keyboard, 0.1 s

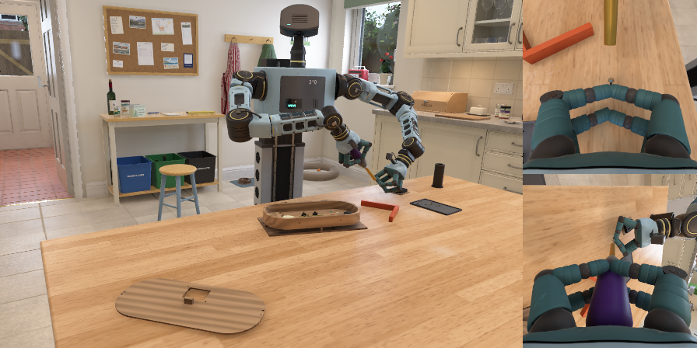R 366 311 1446, 59 73 35, 72 -67 20, 0, tips 19 -8 106, 19 7 105, -19 10 106, -19 -11 106. L 475 441 1507, -60 72 -35, -50 -1 86, 0, tips 19 5 108, 19 -4 108, -19 -5 111, -19 5 106. Base. Camera 1228, 1 25 97, 100 -2 0

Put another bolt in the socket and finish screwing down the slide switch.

L> a1
